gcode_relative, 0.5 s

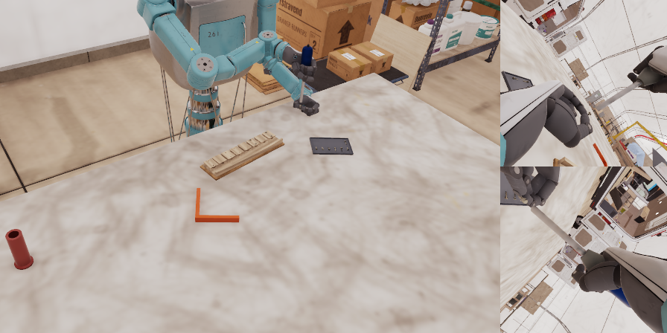R 534 85 288, 90 -43 -5, 43 90 -2, 0, tips 37 63 103, 19 34 73, 5 33 72. L 486 109 126, 27 -93 24, -96 -28 -2, 0, tips 18 -40 106, 19 -52 108, 7 -44 70. Base. Camera 1548 -922 1060, -61 47 -64, 57 82 6

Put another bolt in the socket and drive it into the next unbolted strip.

T2 G91 G1 X1.0 Y0.2 Z10.3 A0.0 B0.0 C2.6 S0.0
